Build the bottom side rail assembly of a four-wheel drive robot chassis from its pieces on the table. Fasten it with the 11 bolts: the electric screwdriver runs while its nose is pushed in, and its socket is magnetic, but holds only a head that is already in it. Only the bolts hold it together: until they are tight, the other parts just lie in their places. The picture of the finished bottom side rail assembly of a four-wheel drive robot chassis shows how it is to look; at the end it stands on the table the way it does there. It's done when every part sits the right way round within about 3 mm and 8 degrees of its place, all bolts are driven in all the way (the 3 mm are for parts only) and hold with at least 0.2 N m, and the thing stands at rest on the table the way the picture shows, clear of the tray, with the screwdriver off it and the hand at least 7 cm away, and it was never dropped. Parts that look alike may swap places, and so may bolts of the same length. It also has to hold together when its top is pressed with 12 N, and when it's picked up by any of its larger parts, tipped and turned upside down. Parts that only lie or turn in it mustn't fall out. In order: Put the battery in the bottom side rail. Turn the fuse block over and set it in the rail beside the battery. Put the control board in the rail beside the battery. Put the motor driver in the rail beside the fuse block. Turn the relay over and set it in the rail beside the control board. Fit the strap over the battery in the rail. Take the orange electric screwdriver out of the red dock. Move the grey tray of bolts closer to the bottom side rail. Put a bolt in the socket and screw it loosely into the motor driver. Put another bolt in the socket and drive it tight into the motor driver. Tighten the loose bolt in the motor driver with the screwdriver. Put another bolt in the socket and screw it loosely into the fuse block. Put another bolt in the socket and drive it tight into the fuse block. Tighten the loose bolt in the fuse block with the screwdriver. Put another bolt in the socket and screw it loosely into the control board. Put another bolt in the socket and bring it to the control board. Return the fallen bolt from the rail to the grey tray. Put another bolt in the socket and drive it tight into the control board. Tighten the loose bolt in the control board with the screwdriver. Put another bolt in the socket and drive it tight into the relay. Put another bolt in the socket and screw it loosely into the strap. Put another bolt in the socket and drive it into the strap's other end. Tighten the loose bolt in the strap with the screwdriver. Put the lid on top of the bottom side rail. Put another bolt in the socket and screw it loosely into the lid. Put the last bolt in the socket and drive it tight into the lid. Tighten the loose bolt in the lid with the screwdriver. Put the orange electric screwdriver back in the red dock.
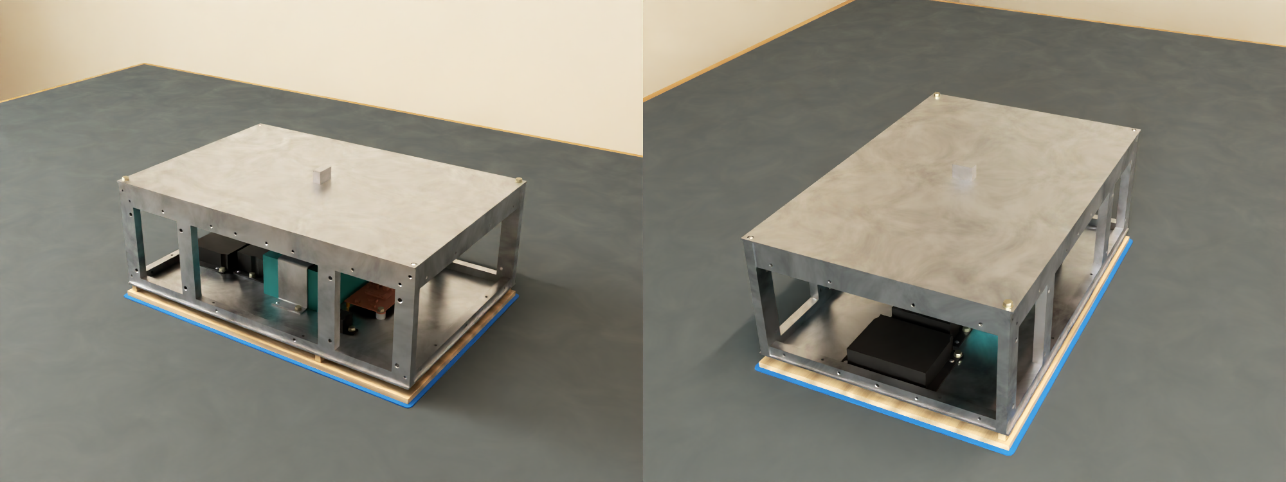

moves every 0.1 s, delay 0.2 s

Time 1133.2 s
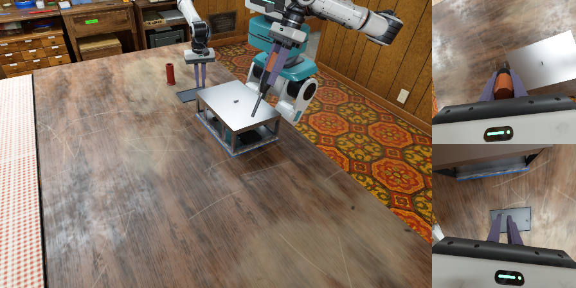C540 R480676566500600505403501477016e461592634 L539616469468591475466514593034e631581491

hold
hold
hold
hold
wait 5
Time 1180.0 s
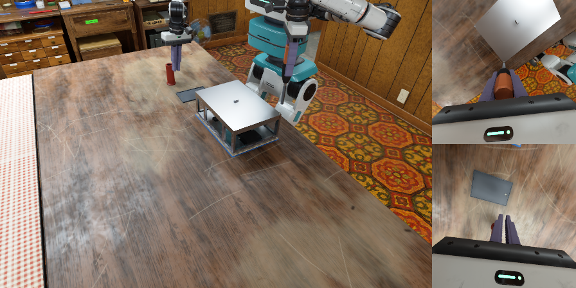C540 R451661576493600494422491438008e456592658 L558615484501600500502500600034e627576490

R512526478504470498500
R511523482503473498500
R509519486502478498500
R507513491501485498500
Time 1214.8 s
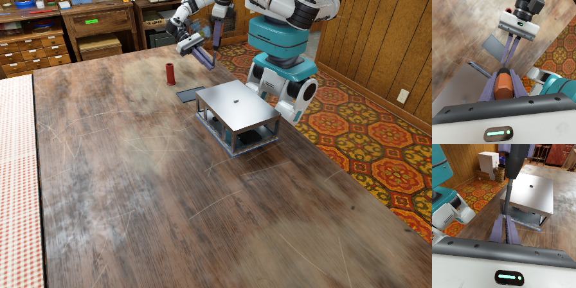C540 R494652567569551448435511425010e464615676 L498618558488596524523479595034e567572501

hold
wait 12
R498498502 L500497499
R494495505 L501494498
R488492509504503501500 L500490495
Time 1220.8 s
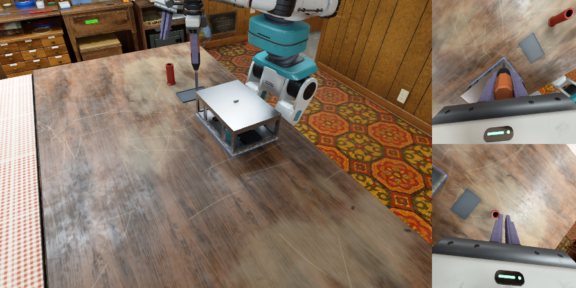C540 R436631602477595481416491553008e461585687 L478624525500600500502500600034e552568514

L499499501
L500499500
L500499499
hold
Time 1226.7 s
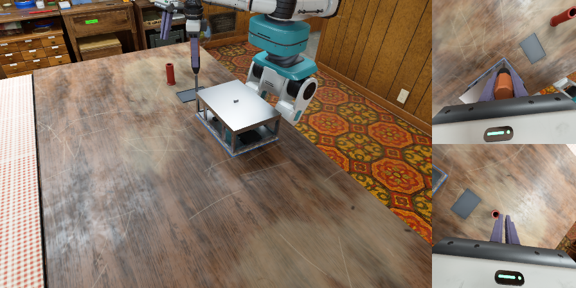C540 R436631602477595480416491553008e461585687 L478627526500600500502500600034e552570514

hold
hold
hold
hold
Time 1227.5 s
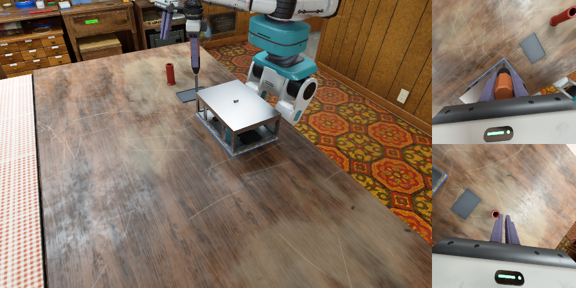C540 R436631602477595480416491553008e461585687 L478627526500600500502500600034e552570514

hold
hold
hold
hold
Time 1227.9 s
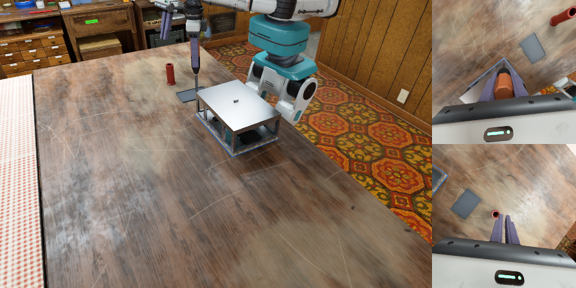C540 R436631602477595480416491553008e461585687 L478627526500600500502500600034e552570514

hold
hold
hold
hold
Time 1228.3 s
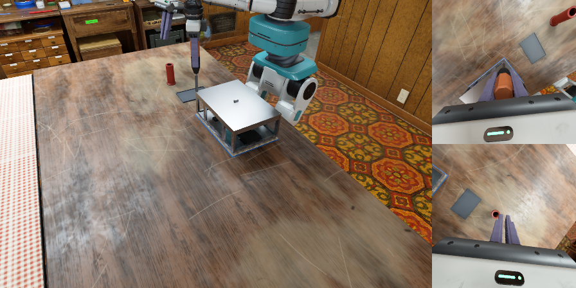C540 R436631602477595480416491553008e461585687 L478627526500600500502500600034e552570514

L500505500
L501502499
L501498499
L500494499
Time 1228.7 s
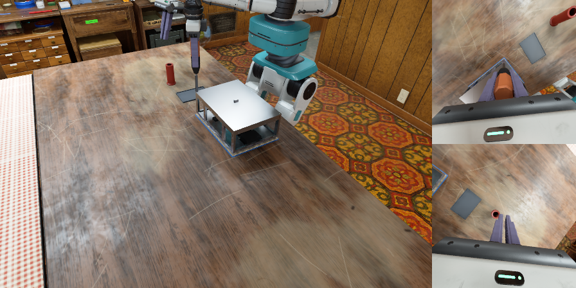C540 R436631602477595480416491553008e461585687 L478627526500600500502500600034e552570514

L500489499
L501481499
L510480496
L525486489e521498479
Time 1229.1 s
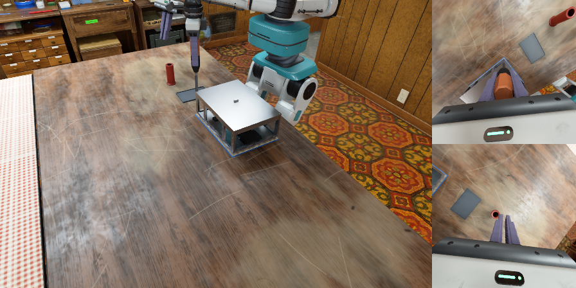C540 R436631602477595481416491553008e461585687 L478624525500600500502500600034e552568514

L537493482
L543498478
L546499478
L546497479
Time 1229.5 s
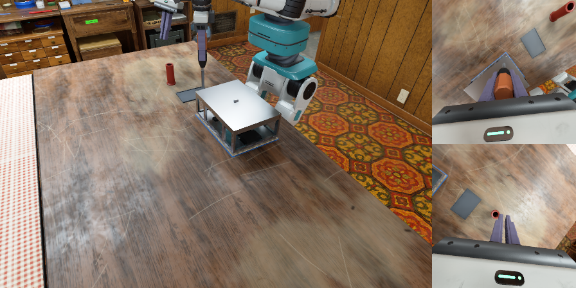C540 R436631602477595480416491553008e461585687 L487619521499600499502501600034e560567506

L545496479
L544496477500499499500
L544497476
L544499477
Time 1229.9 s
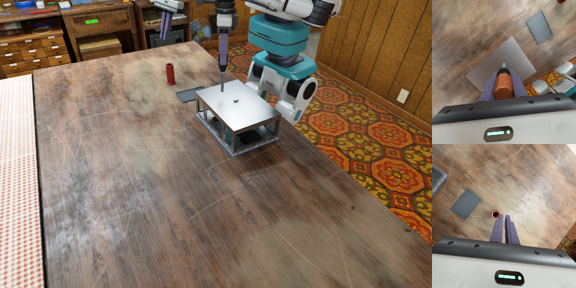C540 R436631602477595480416491553008e461585687 L506618511499600499502501600034e579569495

L545499478
L546498478
L546498478
L545500479
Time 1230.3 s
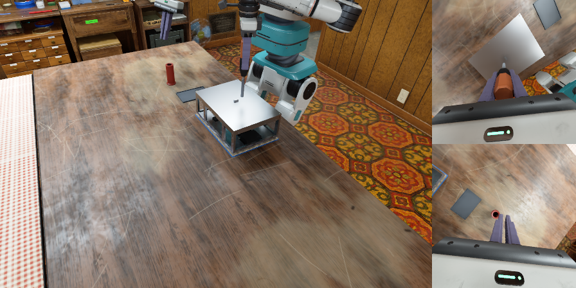C540 R436631602477595480416491553008e461585687 L526618501500600499502501600034e598571489

L544500479
L543499478
L538501481
L531505485
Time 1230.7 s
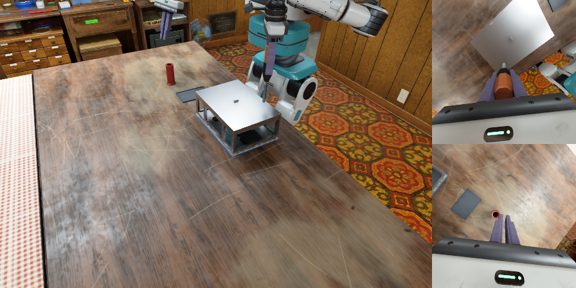C540 R436631602477595480416491553008e461585687 L548618490500600499502501600034e622575489

L520509491
L509510497
L502508500
hold
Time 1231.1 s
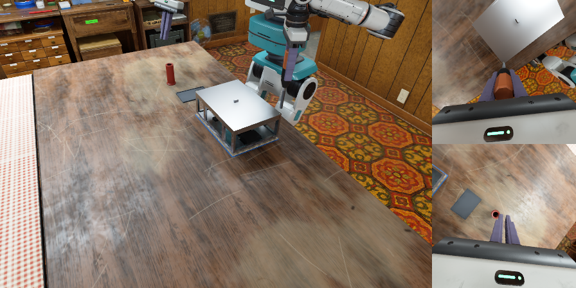C540 R436631602477595480416491553008e461585687 L559621485500600500502500600034e631577491

hold
hold
hold
hold
L500499500
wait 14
L498500500
L496501500
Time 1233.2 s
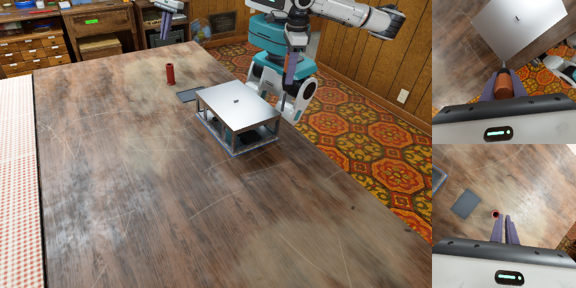C540 R436631602477595481416491553008e461585687 L559623485500600499502500600034e632577491

L496502500
L497502500
L499501500
hold
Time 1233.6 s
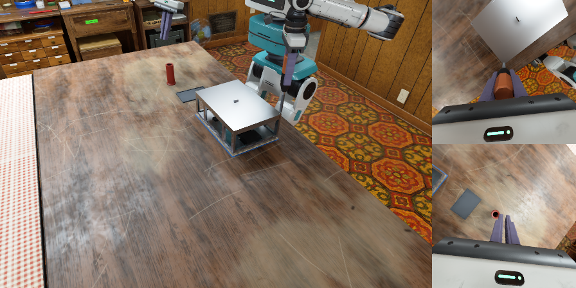C540 R436631602477595481416491553008e461585687 L558624485500600500502500600034e630577491

hold
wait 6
L500501500
L500503500
L500505500
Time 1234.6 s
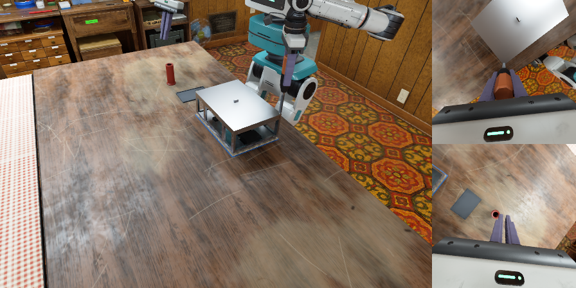C540 R436631602477595480416491553008e461585687 L558625485500600499502501600034e630578491

L500506500
L500507500
hold
hold
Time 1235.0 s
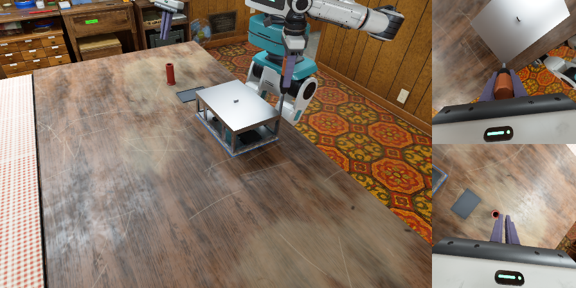C540 R436631602477595480416491553008e461585687 L558626485500600499502501600034e631578491

L500504500
L500505500
L500505500
L500505500
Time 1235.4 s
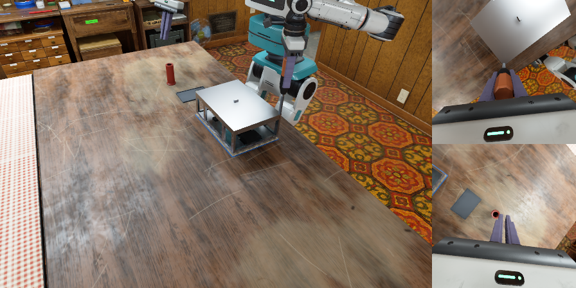C540 R436631602477595480416491553008e461585687 L558627485500600499501501600034e631578491

L501505500
L501505500
L500505500
L500505500
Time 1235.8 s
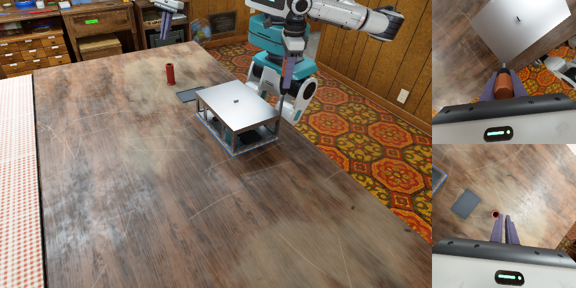C540 R436631602477595480416491553008e461585687 L558627485500600499501501600034e631578491

hold
L500506500
hold
hold
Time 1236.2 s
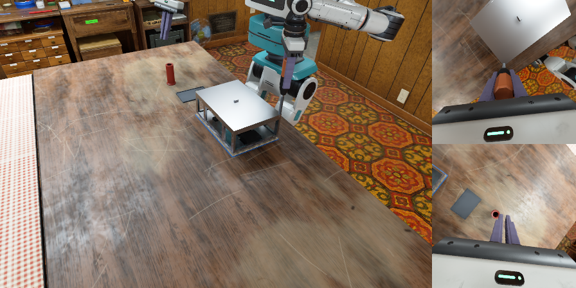C540 R436631602477595480416491553008e461585687 L558627485500600499501501600034e631578491

hold
hold
hold
Le496521498
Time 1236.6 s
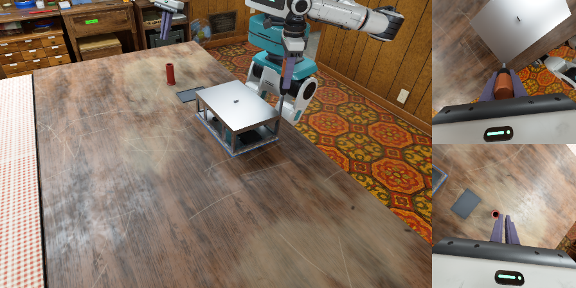C540 R436631602477595480416491553008e461585687 L558627485500600499501501600034e631578491

Re500501500
Le499509500
Re500497500
hold
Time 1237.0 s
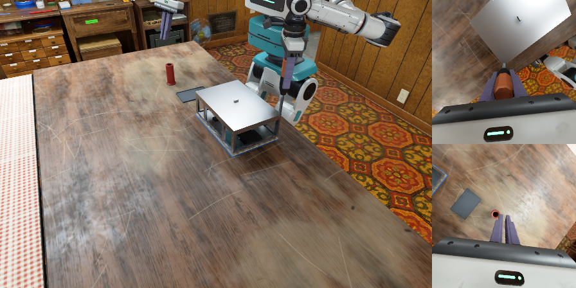C540 R436631602477595480416491553008e461586687 L558627485500600499501501600034e630583491

hold
hold
hold
hold
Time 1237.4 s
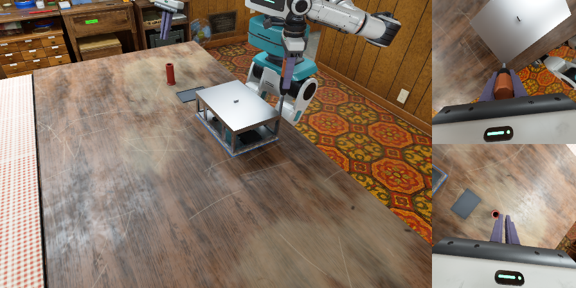C540 R436631602477595480416491553008e461585687 L558627485500600499501501600034e630583491

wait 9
L500504500
L501502500
L501500500
L500499500
L500499500
hold
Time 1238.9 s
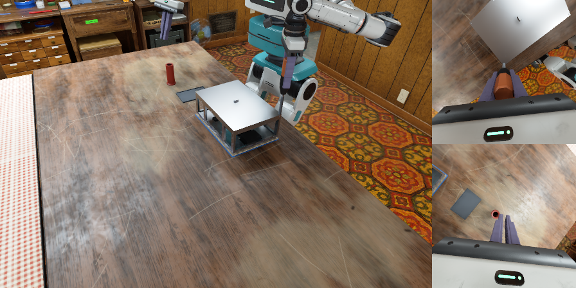C540 R436631602477595480416491553008e461585687 L558626485500600499501501600034e630582491

hold
L500503501
L500505501
L500506500
L500506500
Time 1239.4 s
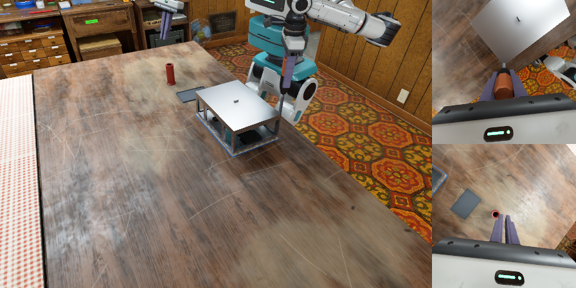C540 R436631602477595480416491553008e461585687 L558627485500600499501501600034e630582491

hold
hold
hold
hold
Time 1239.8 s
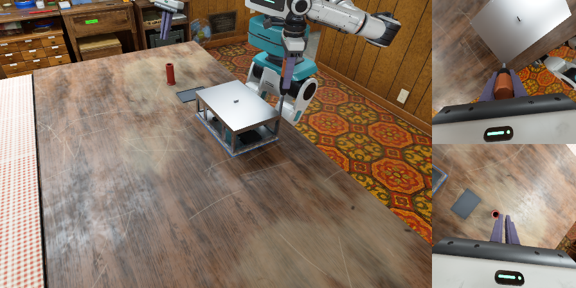C540 R436631602477595480416491553008e461585687 L558627485500600499501501600034e630583491

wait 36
L500502500
L500499500
L500495500
L500492501
L500488501
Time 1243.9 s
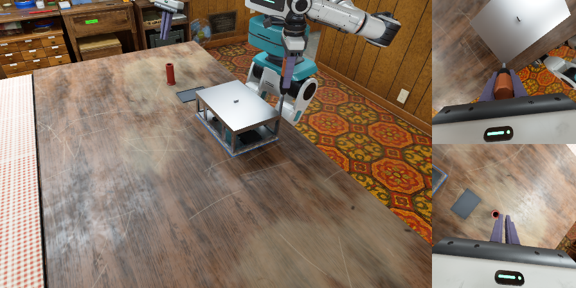C540 R436631602477595480416491553008e461585687 L558626485500600499501501600034e630583491

L500484501
L500482501
L500479501
L500481500
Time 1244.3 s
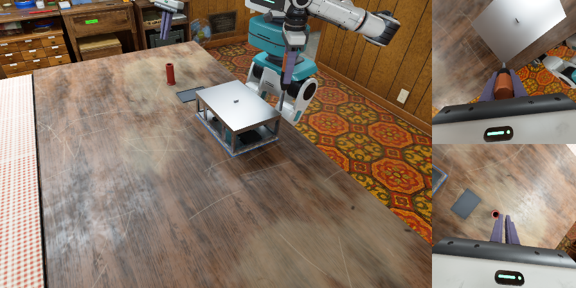C540 R436631602477595480416491553008e461585687 L558622485500600500502500600034e628582490

L500486500e497493500
L500492500
L500496500
hold
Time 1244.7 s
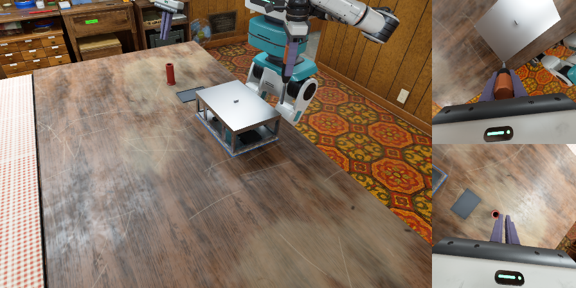C540 R436631602477595481416491553008e461586687 L558615485500600499501501600034e627579490

hold
hold
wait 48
R500500502 L499499500 B500500495
R499500507500501500500 L494499501500501500500 B500500484
